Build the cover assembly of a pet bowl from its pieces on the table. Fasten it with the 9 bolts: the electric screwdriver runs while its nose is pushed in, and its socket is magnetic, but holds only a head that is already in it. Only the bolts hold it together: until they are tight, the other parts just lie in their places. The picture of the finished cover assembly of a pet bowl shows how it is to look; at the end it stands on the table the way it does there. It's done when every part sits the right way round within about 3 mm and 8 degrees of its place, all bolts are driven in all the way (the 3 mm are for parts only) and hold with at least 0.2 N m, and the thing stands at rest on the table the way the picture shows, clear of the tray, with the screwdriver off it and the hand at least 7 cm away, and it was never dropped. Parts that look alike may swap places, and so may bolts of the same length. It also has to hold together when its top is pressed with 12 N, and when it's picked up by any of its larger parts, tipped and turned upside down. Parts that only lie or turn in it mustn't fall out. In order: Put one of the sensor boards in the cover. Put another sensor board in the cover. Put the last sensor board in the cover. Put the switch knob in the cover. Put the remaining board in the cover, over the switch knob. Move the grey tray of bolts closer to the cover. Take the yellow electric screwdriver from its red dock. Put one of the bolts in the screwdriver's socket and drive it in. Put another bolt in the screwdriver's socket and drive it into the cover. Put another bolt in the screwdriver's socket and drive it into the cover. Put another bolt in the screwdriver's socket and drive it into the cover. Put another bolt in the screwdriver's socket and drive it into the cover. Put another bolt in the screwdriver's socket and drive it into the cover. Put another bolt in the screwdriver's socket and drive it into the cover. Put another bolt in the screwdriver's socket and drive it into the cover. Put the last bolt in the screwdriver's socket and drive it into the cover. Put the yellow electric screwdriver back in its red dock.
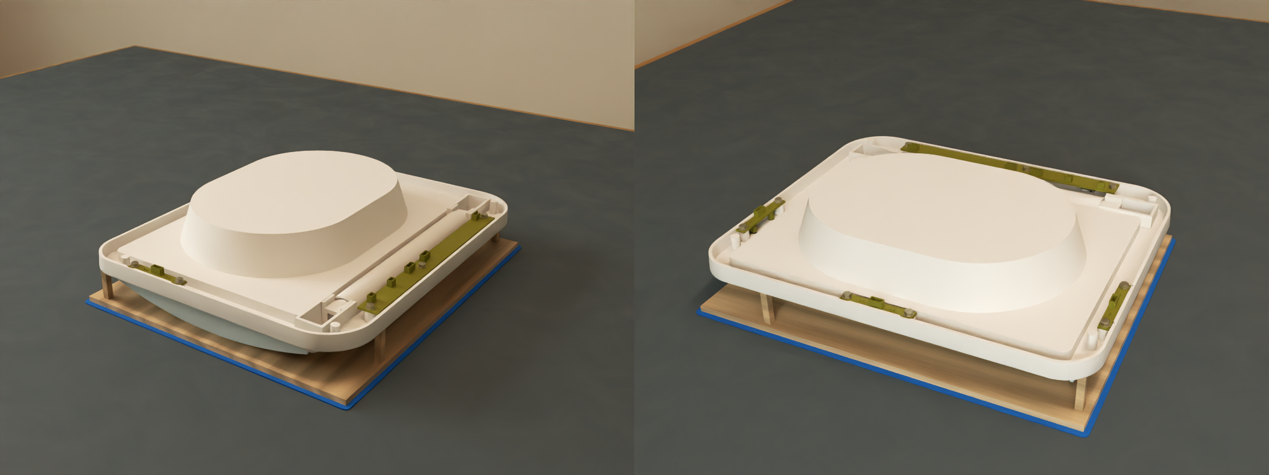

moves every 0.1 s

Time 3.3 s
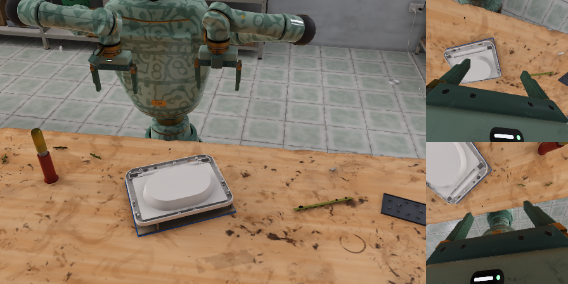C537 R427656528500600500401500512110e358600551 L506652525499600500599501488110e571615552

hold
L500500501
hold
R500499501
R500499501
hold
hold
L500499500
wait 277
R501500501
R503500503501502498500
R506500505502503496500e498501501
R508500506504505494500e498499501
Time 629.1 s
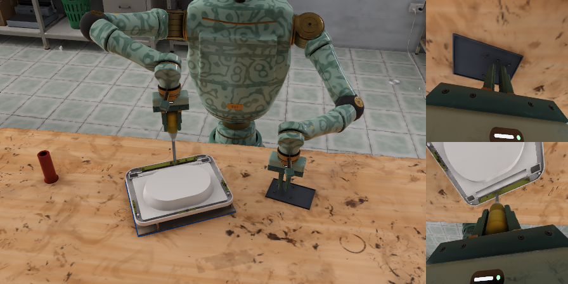C537 R470685517500600500401500486033e410613554 L561726491501600500405501533010e617676535

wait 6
R499500500
R498499500
R498498499
R500497498501500501500
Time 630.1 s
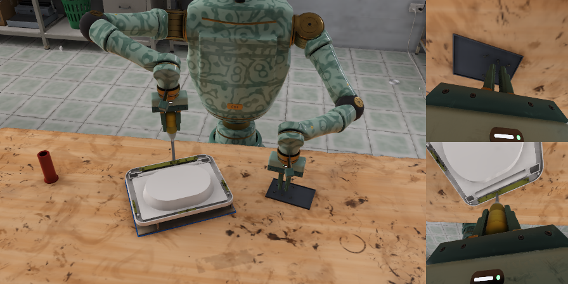C537 R469685516500600501401500486033e410613554 L561726491501600500405501533010e617676535

R502497496504500501500
R503498494506500502500
R503499493507500503500
R503499492507500503500
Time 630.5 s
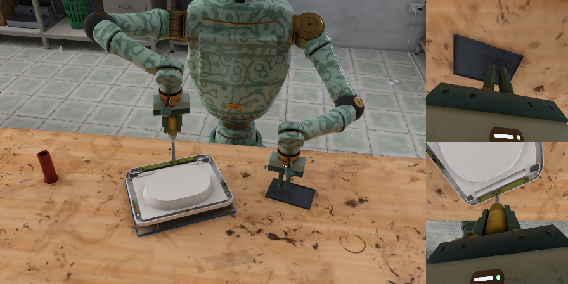C537 R470685513497599510401498486033e415612550 L561726491501600500405501533010e617676535

R502499494505500502500
R502499497503500501500
R501499499
hold
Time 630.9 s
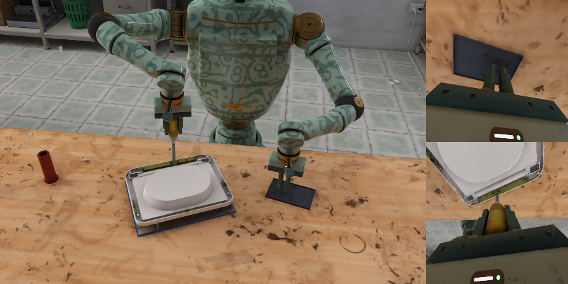C537 R471685512495599515401497486033e418612547 L561726491501600500405501533010e617676535

R500499501
hold
hold
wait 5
R500499500501500500500
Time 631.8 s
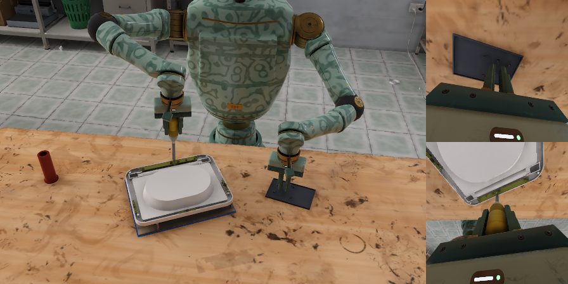C537 R471685512495599515401497486033e418612547 L561726491501600500405501533010e617676535

hold
R500500500
hold
R500500501
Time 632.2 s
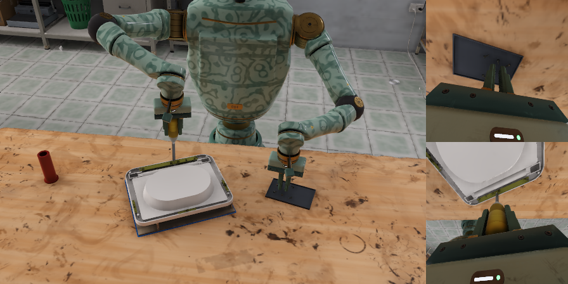C537 R471686512495599515401498486033e419612546 L561726491501600500405501533010e617676535

R501500501
R501500501
R500501501
R500499501
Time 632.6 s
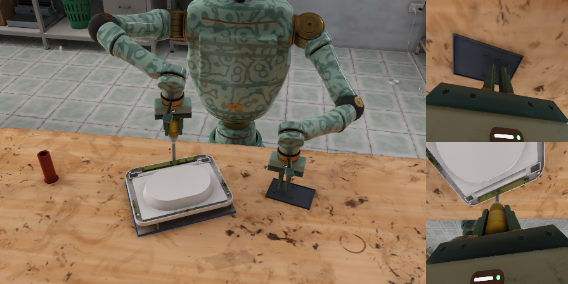C537 R471686512495599515401497486033e419612546 L561726491501600500405501532010e617676535

hold
R500499500
hold
hold
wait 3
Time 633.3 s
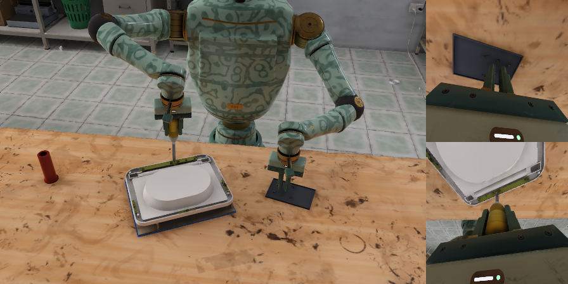C537 R471686512495599516401498486033e419612546 L561726491501600500405501533010e617676535

hold
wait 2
R500498500
R500498499
R501498499
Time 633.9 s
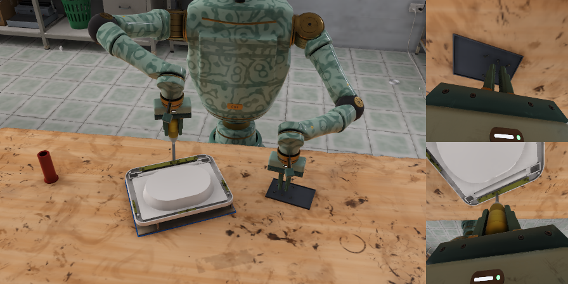C537 R471686512495599515401498486033e419612546 L561726491501600500405501533010e617676535

R501499499
hold
R500499499
hold
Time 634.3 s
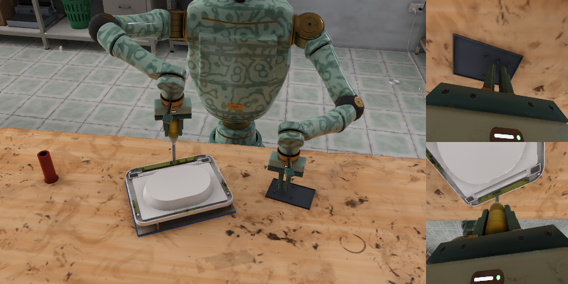C537 R471686511495599516401498486033e419612546 L561726491501600500405501533010e617676535

R501498499
R501498500499500500500
R500498501
R499498503498500500500
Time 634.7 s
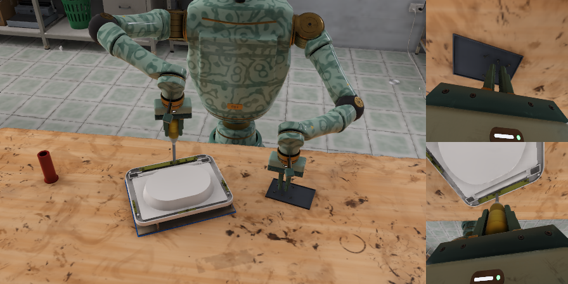C537 R471686511495599514401497486033e419612546 L561726491501600500405501532010e617676535

R498498505497500499500
R498498507496500498500
R498498508495500498500
R498498507495500498500
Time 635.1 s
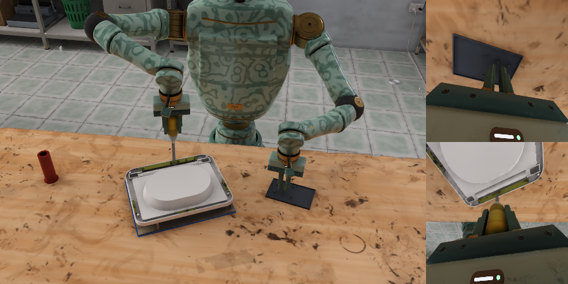C537 R470685513498600507401499486033e415612549 L561726491501600500405501533010e617676535

R498498507496500498500
R498499507496500499500
R499499506496500499500
R499499505497500499500
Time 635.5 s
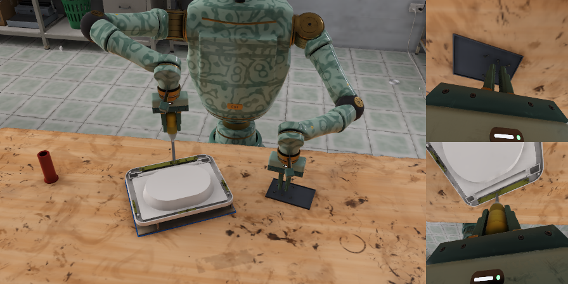C537 R470685516500600501401500486033e411613553 L561726491501600500405501532010e617676535

R499499504
R500500502
hold
hold
